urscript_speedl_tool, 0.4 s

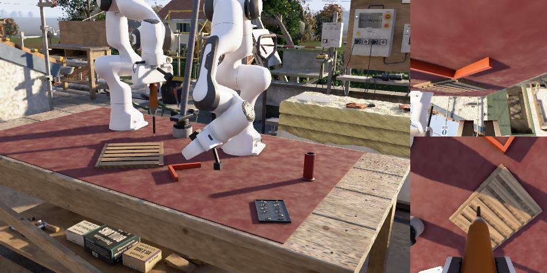R -215 297 1707, 0 100 -1, -65 -1 -76, 35. L -48 469 1398, -68 64 35, -46 1 -89, 10. Camera 1341, 0 28 96, 100 -1 0

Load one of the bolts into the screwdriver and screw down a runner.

speedl(in_tool([-0.128, -0.124, 0.064, 0.00, 0.00, 0.09]), a=5) # right
rq_move(176) # right
speedl(in_tool([0.152, 0.058, -0.134, -0.22, 0.62, -0.24]), a=5) # left
rq_move(222) # left
